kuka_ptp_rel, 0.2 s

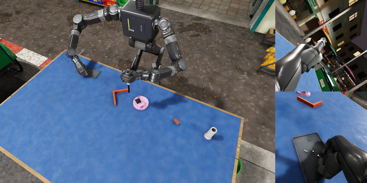R joints 69 62 -88 80 125 -50 -46, 468 -297 0, -25 23 -94, 67 75 0, 5, tips 18 33 106, 18 61 108, 6 43 74, -10 40 66, -21 39 60. L joints 40 40 -25 96 129 -28 22, 564 134 337, -1 -98 22, -99 -1 -11, 0, tips 66 -95 79, 22 -50 89, 5 -46 85, -11 -41 79, -29 -47 75. Torso joints 251. Base. Camera 1140 546 1065, -52 -27 -81, -45 89 -1

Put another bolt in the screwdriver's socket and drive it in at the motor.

R: PTP_REL {A1 -0.13, A2 0.01, A3 0.04, A4 0.02, A5 -0.01, A6 0.07, A7 -0.06}
